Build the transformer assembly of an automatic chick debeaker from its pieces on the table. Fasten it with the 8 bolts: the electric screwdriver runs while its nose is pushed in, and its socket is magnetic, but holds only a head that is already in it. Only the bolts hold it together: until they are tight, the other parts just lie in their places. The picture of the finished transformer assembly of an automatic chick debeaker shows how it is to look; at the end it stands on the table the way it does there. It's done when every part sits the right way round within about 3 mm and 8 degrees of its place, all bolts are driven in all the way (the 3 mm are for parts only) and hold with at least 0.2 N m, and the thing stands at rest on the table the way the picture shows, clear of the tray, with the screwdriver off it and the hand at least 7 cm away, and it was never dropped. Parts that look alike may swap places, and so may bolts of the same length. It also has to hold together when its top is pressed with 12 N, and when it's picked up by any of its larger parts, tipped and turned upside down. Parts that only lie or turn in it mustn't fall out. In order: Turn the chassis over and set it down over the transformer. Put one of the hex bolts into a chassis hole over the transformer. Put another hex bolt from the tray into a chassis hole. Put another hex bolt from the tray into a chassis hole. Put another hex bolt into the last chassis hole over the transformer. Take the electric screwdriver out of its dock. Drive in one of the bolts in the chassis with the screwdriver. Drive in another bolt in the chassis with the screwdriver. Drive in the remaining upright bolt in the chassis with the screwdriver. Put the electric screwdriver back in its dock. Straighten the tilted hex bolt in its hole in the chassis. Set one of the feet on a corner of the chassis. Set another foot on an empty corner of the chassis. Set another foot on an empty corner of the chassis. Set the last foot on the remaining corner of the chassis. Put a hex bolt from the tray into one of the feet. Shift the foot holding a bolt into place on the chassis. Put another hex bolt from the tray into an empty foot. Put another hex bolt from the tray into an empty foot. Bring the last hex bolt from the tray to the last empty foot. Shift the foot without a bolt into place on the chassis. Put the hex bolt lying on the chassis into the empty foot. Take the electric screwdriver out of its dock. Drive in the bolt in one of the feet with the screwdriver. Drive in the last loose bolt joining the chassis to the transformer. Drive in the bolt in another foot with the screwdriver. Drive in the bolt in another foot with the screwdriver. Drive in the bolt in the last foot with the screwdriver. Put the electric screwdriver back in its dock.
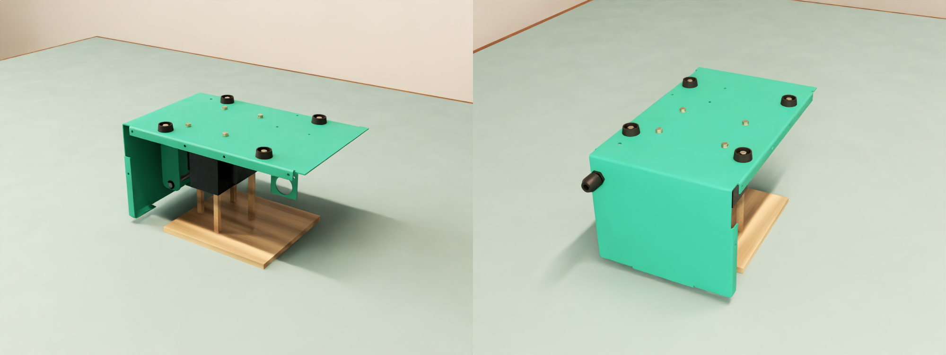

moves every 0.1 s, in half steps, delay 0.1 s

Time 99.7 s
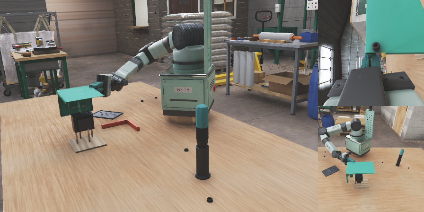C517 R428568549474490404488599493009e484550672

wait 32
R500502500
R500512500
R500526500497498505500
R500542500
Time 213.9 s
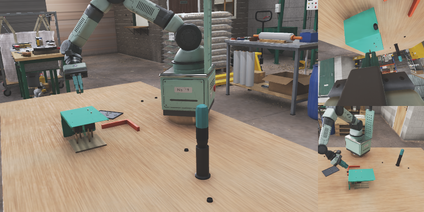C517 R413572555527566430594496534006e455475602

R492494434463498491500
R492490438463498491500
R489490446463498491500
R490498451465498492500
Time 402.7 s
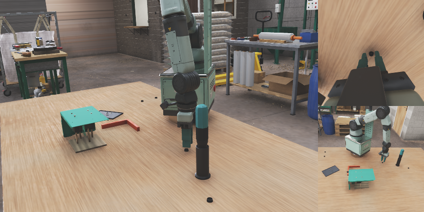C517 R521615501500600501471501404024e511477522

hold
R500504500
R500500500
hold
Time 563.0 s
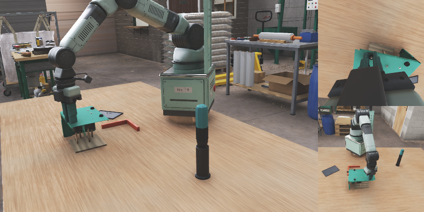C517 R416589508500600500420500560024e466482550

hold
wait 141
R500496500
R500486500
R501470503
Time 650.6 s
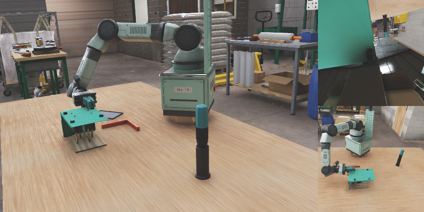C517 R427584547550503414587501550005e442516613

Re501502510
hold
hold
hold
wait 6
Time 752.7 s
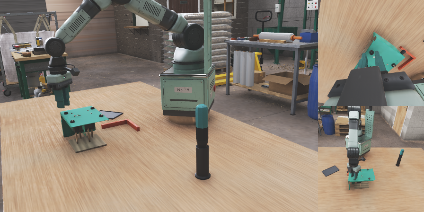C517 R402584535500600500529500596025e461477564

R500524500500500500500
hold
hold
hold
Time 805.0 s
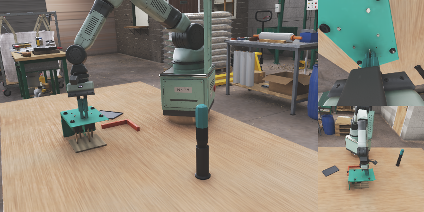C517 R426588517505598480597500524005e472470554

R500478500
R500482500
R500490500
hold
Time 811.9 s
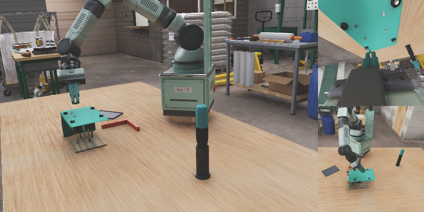C517 R417574522518577439596500529005e458472585

R479484515465498488500
R478486517466496490500
R478486517466496490500
R478488517467498489500
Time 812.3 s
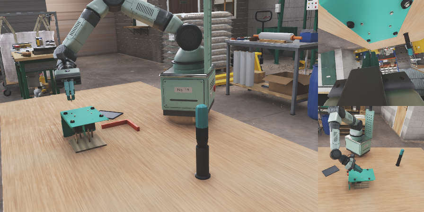C517 R412570525525557422595500531005e451481598

R478488517467498489500
R479490518467496489500
R479492518467496489500
R478500519467498489500
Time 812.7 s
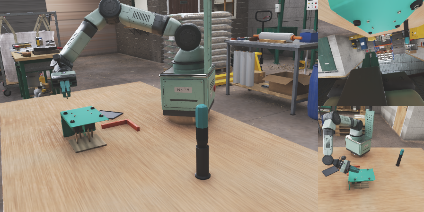C517 R408567529531533411594500533005e446494606

R478512519468498487500
R483534515474498488500
R489554510483498494500
R493556503490500496500
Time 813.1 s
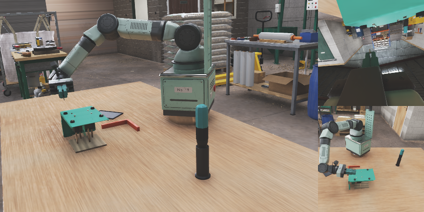C517 R403572533535508407594500535005e441518610

R497546501
R500534500500500500500
R501524498
R500514500
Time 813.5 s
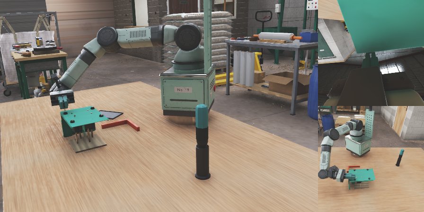C517 R402580534535505407594500535005e441525609

R500506500
hold
hold
hold
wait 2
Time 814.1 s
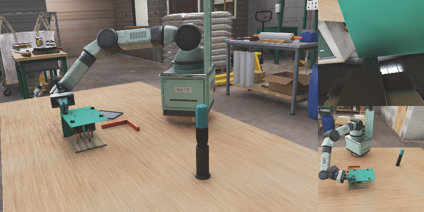C517 R402582534535505407594500535005e441527608

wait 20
R500502500
R500504500
R500506500
R500504500
R500504500
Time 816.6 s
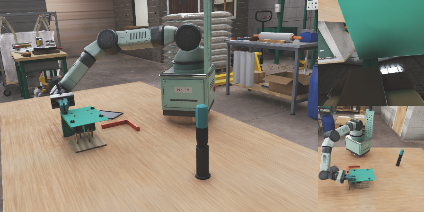C517 R402583534535505407594500535005e441528608

R500506500
R500506500
R500504500
hold
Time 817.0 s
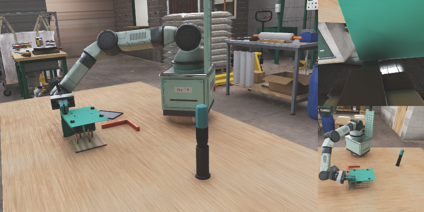C517 R402584534535505407593500535005e441528608

hold
R500502500
hold
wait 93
R500500500502502497500
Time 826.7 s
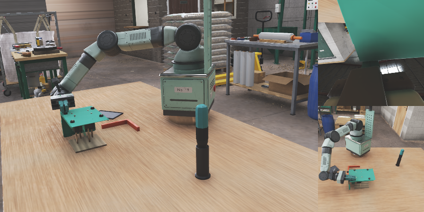C517 R402584534536505407593500536005e441529608

hold
hold
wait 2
R500502500
hold
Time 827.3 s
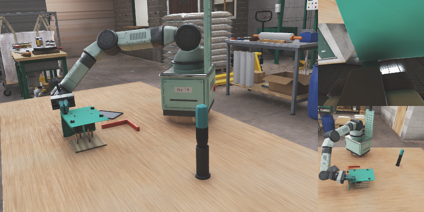C517 R402584534535505406594498535005e441528608

hold
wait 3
Re501506510
hold
hold
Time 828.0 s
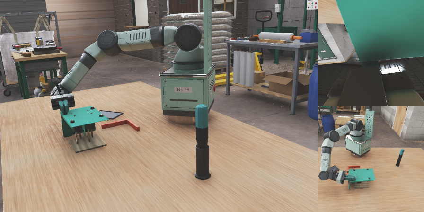C517 R402584534535505406594498535005e441529609

hold
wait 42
R500500500502500501500
R500500500503500502500
hold
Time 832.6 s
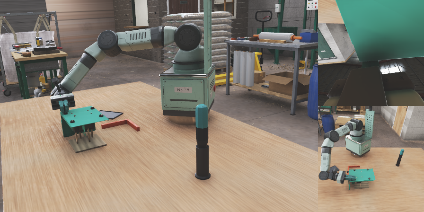C517 R402584534535506406594498535005e441528610

hold
hold
hold
hold
hold
hold
R500502500
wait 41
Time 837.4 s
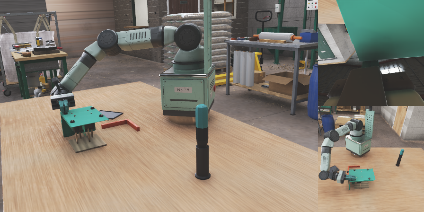C517 R402584534535506406594498535005e441528609

hold
hold
hold
hold
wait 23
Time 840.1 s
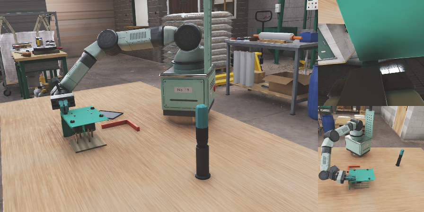C517 R402584534535506406594498535005e441528609

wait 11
R499500502500500500500
R499500502498500499500
hold
hold
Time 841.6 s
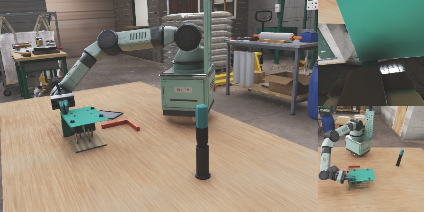C517 R402584534535506406594498535005e441529609

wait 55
R500500500
hold
hold
hold
hold
hold
hold
hold
hold
hold
hold
hold
hold
hold
hold
hold
hold
hold
hold
hold
hold
hold
hold
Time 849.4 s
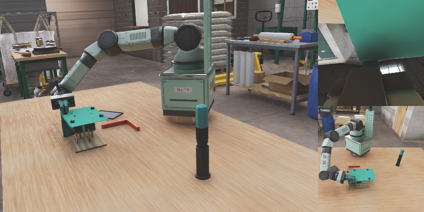C517 R402584534535506406594498535005e441529609

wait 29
R500500500500500500509
hold
hold
R500500500500500500509
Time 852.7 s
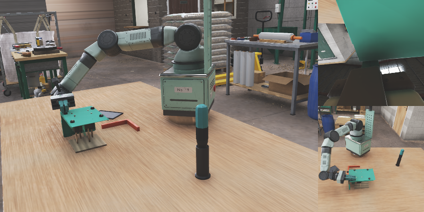C517 R402584534535506406594498535005e441529609

R500500500500500500515
R500500500500500500504
R500500500500500500497
hold
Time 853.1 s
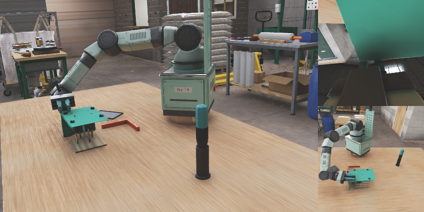C517 R402584534535506406594498535015e441529609

hold
R500496500500500500497
R500492500500500500505
hold
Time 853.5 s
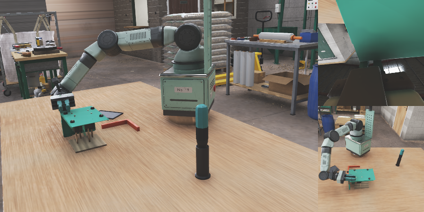C517 R402584534535506406594498535017e441528610

R500498500
hold
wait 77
R500498500
R500490500
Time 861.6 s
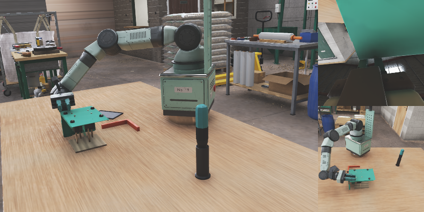C517 R402583534535506406594498535022e441528610

R501478498
R510464495502494501500
R521456489505486503530
R535464482510478504500
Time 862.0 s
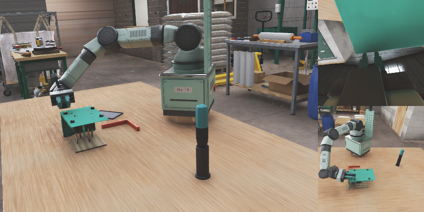C517 R403578533536506407593498536022e441523610

R548474476513470506500
R554486475514466509500
R554490475514466509500
R555494473514466509500
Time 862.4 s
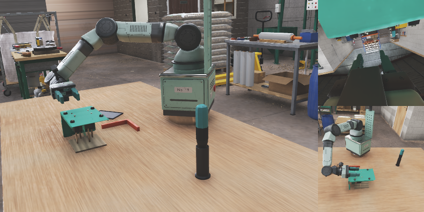C517 R413572529554516417584498554052e441514603

R554496475512466510500
R553498476511466512500
R553496476510464514500
R553496476510466514500
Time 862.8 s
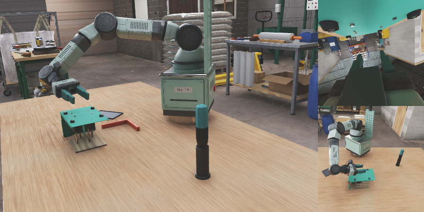C517 R426571522573529438565498576052e442507589

R550496477509468513500
R551496475509466513500
R548496476508466514500
R548494476507466516500
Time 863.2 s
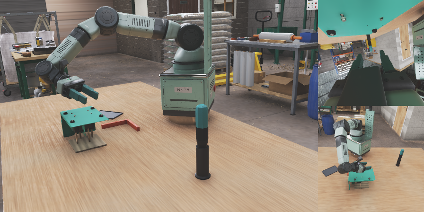C517 R437570517582541461544498590052e445501578

R547494478505466515500
R548494476505466515500
R545494477505466515500
R545494477502466515500
